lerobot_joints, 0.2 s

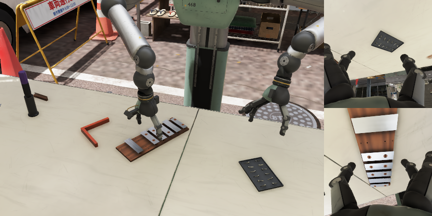R joints 86 16 -113 70 -67 9 -92, 583 -108 65, -7 4 -100, -54 -84 0, 112, tips 0 -65 145, 23 102 129, 0 64 146, -23 103 129. L joints 82 74 -99 117 -51 -18 3, 524 330 142, 40 -15 -91, 52 85 9, 111, tips 0 66 145, 23 -103 129, 0 -63 147, -23 -102 129. Torso joints 766. Base. Camera 1493 219 808, -80 -24 -56, -29 96 1
{"right_j1.pos": 86.1, "right_j2.pos": 16.1, "right_j3.pos": -112.5, "right_j4.pos": 69.6, "right_j5.pos": -66.6, "right_j6.pos": 8.8, "right_j7.pos": -92.4, "right_grip.pos": 88, "right_thumb_x.pos": 0.0, "right_thumb_y.pos": -65.4, "right_thumb_z.pos": 144.5, "right_index_x.pos": 23.0, "right_index_y.pos": 102.3, "right_index_z.pos": 129.3, "right_middle_x.pos": 0.0, "right_middle_y.pos": 63.8, "right_middle_z.pos": 146.3, "right_ring_x.pos": -23.0, "right_ring_y.pos": 102.5, "right_ring_z.pos": 129.0, "left_j1.pos": 82.1, "left_j2.pos": 73.6, "left_j3.pos": -99.4, "left_j4.pos": 116.6, "left_j5.pos": -51.1, "left_j6.pos": -17.9, "left_j7.pos": 3.4, "left_grip.pos": 88, "left_thumb_x.pos": 0.0, "left_thumb_y.pos": 65.7, "left_thumb_z.pos": 145.0, "left_index_x.pos": 23.0, "left_index_y.pos": -102.7, "left_index_z.pos": 128.9, "left_middle_x.pos": 0.0, "left_middle_y.pos": -63.2, "left_middle_z.pos": 147.0, "left_ring_x.pos": -23.0, "left_ring_y.pos": -102.4, "left_ring_z.pos": 129.2, "t1.pos": 766.0, "forward.pos": 0.0, "left.pos": 0.0, "turn_left.pos": 0.0}

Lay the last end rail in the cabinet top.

{"right_j1.pos": 86.1, "right_j2.pos": 16.8, "right_j3.pos": -112.5, "right_j4.pos": 70.0, "right_j5.pos": -66.4, "right_j6.pos": 8.8, "right_j7.pos": -92.8, "right_grip.pos": 89, "right_thumb_x.pos": 0.0, "right_thumb_y.pos": -65.9, "right_thumb_z.pos": 144.3, "right_index_x.pos": 23.0, "right_index_y.pos": 102.0, "right_index_z.pos": 129.7, "right_middle_x.pos": 0.0, "right_middle_y.pos": 63.9, "right_middle_z.pos": 146.2, "right_ring_x.pos": -23.0, "right_ring_y.pos": 102.6, "right_ring_z.pos": 128.9, "left_j1.pos": 82.4, "left_j2.pos": 73.0, "left_j3.pos": -99.3, "left_j4.pos": 117.0, "left_j5.pos": -51.9, "left_j6.pos": -18.6, "left_j7.pos": 4.4, "left_grip.pos": 88, "left_thumb_x.pos": 0.0, "left_thumb_y.pos": 66.5, "left_thumb_z.pos": 145.0, "left_index_x.pos": 23.0, "left_index_y.pos": -103.7, "left_index_z.pos": 127.8, "left_middle_x.pos": 0.0, "left_middle_y.pos": -63.5, "left_middle_z.pos": 146.9, "left_ring_x.pos": -23.0, "left_ring_y.pos": -102.3, "left_ring_z.pos": 129.3, "t1.pos": 766.0, "forward.pos": 0.0, "left.pos": -21.6, "turn_left.pos": 0.0}
